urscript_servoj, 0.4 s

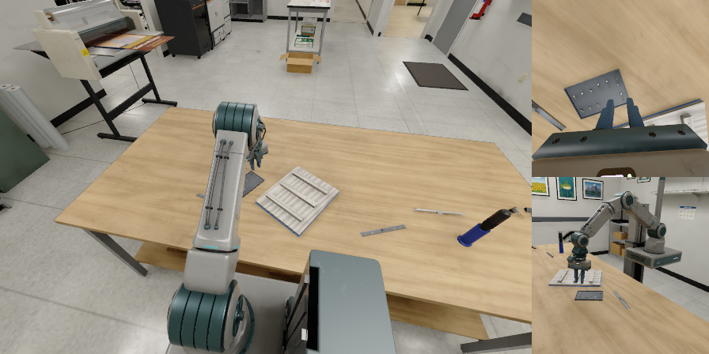R joints 88 56 4 75 -5 46 146, 111 -636 88, 0 -5 -100, -74 -67 4, 22. Torso joints 535. Base. Head -80 47. Camera -63 71 786, 12 -67 -73, -98 -17 0
servoj([1.5335, 0.9704, 0.0722, 1.3063, -0.0882, 0.8068, 2.5421])
rq_move(204)
set_torso([0.535])
set_base([0.000, 0.000, 0.0000])
set_head([-1.3955, 0.8162])

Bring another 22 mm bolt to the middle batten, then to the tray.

servoj([1.3580, 1.2180, -0.0100, 0.8747, -0.2150, 1.2876, 2.4938])
set_base([0.000, 0.000, -0.0002])
